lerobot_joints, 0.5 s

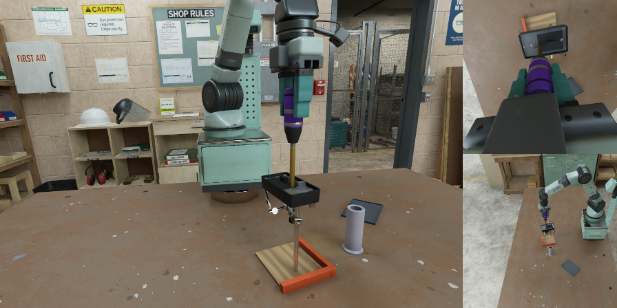R joints -31 22 -21 100 9 60 81, 446 86 354, 0 0 -100, -96 -28 0, 36. Camera 917 -73 391, -97 7 -24, 8 100 -4
{"j1.pos": -31.1, "j2.pos": 21.6, "j3.pos": -21.1, "j4.pos": 100.1, "j5.pos": 8.6, "j6.pos": 59.9, "j7.pos": 80.7, "grip.pos": 39}

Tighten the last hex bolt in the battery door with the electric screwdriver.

{"j1.pos": -30.9, "j2.pos": 21.3, "j3.pos": -20.7, "j4.pos": 100.0, "j5.pos": 8.4, "j6.pos": 60.2, "j7.pos": 79.5, "grip.pos": 28}
